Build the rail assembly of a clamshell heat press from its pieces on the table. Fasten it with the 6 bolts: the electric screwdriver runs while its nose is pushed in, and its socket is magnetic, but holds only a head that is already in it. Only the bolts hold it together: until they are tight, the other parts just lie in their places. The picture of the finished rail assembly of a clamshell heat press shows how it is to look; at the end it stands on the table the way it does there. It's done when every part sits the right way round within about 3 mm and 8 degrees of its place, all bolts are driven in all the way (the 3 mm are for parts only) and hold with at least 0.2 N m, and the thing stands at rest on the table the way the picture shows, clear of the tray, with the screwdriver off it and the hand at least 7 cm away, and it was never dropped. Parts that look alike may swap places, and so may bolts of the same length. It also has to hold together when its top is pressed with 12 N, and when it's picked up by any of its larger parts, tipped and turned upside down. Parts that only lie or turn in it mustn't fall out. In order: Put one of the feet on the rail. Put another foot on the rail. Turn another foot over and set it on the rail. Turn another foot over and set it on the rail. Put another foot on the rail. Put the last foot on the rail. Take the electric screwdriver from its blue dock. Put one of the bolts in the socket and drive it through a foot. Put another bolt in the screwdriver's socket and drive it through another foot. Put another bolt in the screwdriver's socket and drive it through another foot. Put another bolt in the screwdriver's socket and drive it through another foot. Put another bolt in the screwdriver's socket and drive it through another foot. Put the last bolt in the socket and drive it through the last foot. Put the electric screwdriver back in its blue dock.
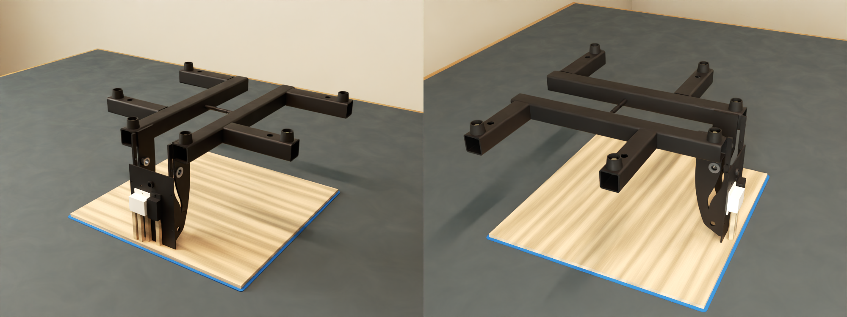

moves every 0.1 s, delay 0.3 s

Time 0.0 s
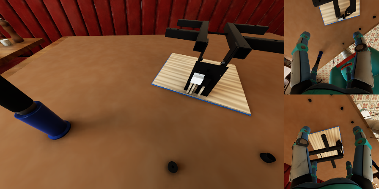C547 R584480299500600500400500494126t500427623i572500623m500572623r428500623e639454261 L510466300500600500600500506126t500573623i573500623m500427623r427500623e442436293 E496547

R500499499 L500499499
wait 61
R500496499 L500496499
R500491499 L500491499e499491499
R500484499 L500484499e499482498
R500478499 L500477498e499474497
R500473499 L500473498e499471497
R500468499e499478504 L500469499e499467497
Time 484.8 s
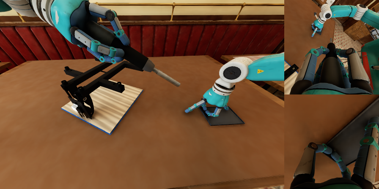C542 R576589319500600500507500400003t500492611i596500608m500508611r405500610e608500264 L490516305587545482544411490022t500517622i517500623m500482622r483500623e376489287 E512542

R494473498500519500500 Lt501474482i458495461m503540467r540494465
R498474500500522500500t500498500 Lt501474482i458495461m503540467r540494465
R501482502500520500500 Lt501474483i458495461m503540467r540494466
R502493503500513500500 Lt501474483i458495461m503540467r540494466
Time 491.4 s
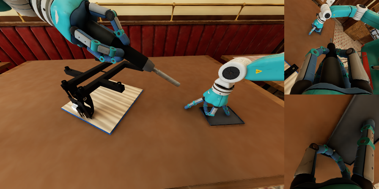C542 R576590320500600500478500402000t500495610i590500613m500506611r413500616e607500265 L490516305587545482544411490022t500517622i517500623m500482622r483500623e376489287 E512542

R500497498r505500503 Lt501474483i458494461m503540466r540494465
R500490498 Lt501474483i458494461m503540466r540494465
R498478497501493502500i494500504 Lt501474483i458494461m503540467r540494466
R495467495502483504500t500505496i494500504m500491493r503500501 Lt501474483i458494461m503540467r540494466
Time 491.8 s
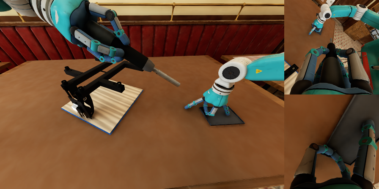C542 R576589320500600500478500402000t500495610i589500614m500506610r415500617e607500265 L490516305587545482544411490022t500517622i517500623m500482622r483500623e376489287 E512542

R493464493503471506500t500503498m500495496r501500500 Lt501474483i458494461m503540466r540494465
R490466491504462508500t500502498i499500500m500496497r499500499 Lt501474483i458494461m503540466r540494465
R489470491506458510500i502500498r496500498 Lt501474483i458494461m503540466r540494465
R489473491508457510500i504500497r495500497 Lt501474483i458494461m503540466r540494465
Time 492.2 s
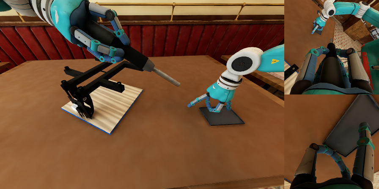C542 R574578318494600502503502400000t500495610i583500619m500506610r420500620e614493263 L490516305587545482544411490022t500517622i517500623m500482622r483500623e376489287 E512542

R489475490510457509500r495500497 Lt501474484i458494462m503540467r540494466
R489477490512457508500i503500498 Lt501474484i458494462m503540467r540494466
R490478491514457508500 Lt501474483i458494461m503540466r540494466
R491479491515458508500i502500499 Lt501474483i458494461m503541466r540494466
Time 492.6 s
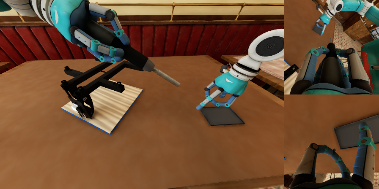C542 R569566314478598505560517422000t500495610i585500617m500505610r415500617e621488258 L490516305587545482544411490022t500517622i517500623m500482622r483500623e376489287 E512542

R490480490517459508500r499500499 Lt501474483i458494461m503540467r540494466
R488481490519459507500 Lt501474483i458494461m503540467r540494466
R487481489520460506500 Lt501474483i458494461m503540467r540494466
R486481488522461506500 Lt501474483i458494461m503540467r540494466
